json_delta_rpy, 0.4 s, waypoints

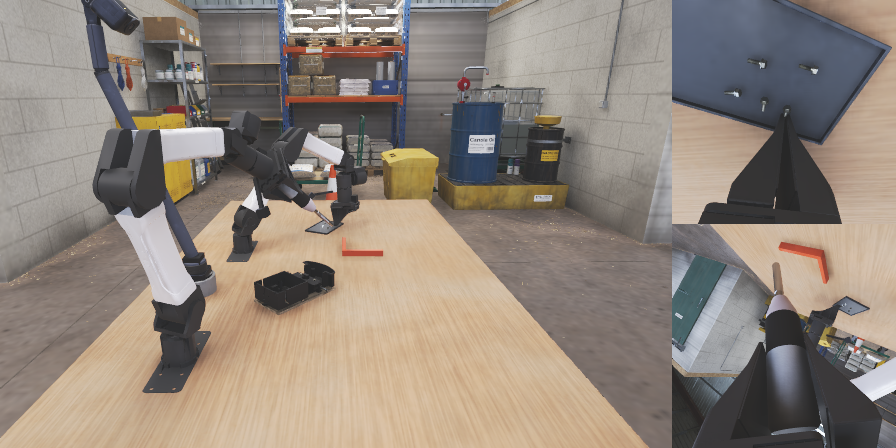R 265 14 256, 58 65 -50, -77 23 -60, 36. L 371 558 16, 6 -3 -100, 31 95 -1, 2. Camera 368 -1014 498, 0 96 -30, 100 -1 -1

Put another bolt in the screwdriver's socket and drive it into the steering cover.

{"right": {"grip": 0.35}, "left": {"position": {"x": -1.8, "y": -6.2, "z": 2.7}, "rotation": {"roll": -1.3, "pitch": 0.4, "yaw": 2.4}, "grip": 0.00}}
